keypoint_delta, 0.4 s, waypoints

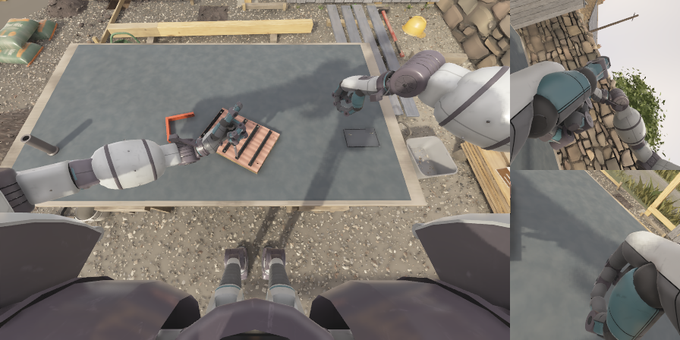R 323 555 471, -4 100 -7, -42 4 90, 0, tips 25 50 133, 29 64 134, 9 56 79. L -17 480 301, 81 -33 -49, -49 7 -87, 0, tips 84 -118 98, 31 -45 82, 7 -42 72. Base. Head 0 68. Camera 725, 0 93 38, 100 0 0

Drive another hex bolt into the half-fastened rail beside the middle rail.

R500496494510502515510501515t501503498i500498500m500500500 L501505500500502500500502500t499500500i500498496m500496498 B500500500
